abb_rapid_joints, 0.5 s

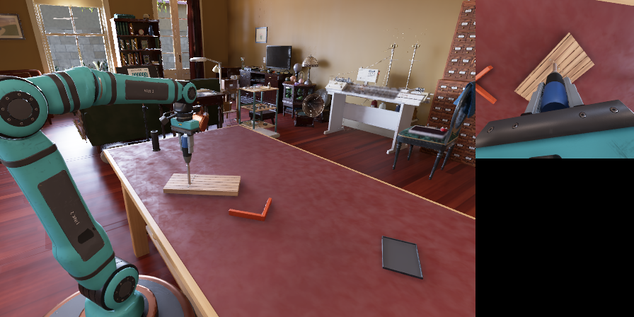R joints 6 -17 116 0 80 7, 482 -46 189, 1 1 -100, 24 97 1, 35. Base. Camera -397 -642 578, 85 36 -38, 39 -92 0
MoveAbsJ [6.4,-16.6,116.4,0.3,80.0,7.5], vmax, fine, tool0;
g_MoveTo 35.3;
Set_base [0.0,0.0,0.0];

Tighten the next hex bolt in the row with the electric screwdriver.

MoveAbsJ [6.3,-16.5,117.0,0.1,79.4,7.6], vmax, fine, tool0;
g_MoveTo 25.6;
Set_base [0.0,0.1,0.0];
